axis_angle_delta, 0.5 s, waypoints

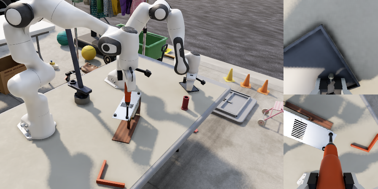R 481 -125 357, 1 1 -100, 74 -67 0, 35. L 475 620 15, 0 0 -100, 42 -91 0, 8. Camera 1164 -1007 1012, -48 70 -53, 80 59 6

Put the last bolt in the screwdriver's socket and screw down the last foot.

right position: 0.0 0.0 0.1; rotation: 0.54 0.15 -0.83 0.4; gripper: 0.0
left position: 0.0 0.0 0.0; rotation: -0.02 -0.07 -1.00 0.2; gripper: 0.0
